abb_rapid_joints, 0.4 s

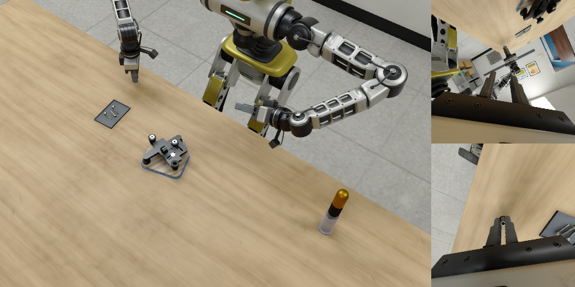R joints 92 75 -113 127 -102 73 -76, 324 -292 34, 1 0 -100, 76 64 1, 10. L joints 20 90 -39 124 -21 52 -138, 306 179 183, 0 -95 -31, 75 -20 63, 31. Torso joints 340. Base. Camera 1108 647 1228, -49 -34 -80, -60 80 2
T_ROB_R: MoveAbsJ [92.2,74.6,-112.8,127.5,-102.5,73.0,-75.5], vmax, fine, tool0;
T_ROB_R: g_MoveTo 9.6;
T_ROB_L: MoveAbsJ [20.0,90.4,-39.0,123.8,-20.8,52.3,-137.9], vmax, fine, tool0;
T_ROB_L: g_MoveTo 31.5;
Set_torso [340.1];
Set_base [0.0,0.0,0.0];

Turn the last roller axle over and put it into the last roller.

T_ROB_R: MoveAbsJ [94.5,76.5,-107.4,128.0,-88.8,69.5,-80.3], vmax, fine, tool0;
T_ROB_R: g_MoveTo 0.2;
T_ROB_L: MoveAbsJ [25.5,70.6,-43.2,122.4,-30.3,45.5,-134.4], vmax, fine, tool0;
Set_base [0.0,-0.1,0.0];
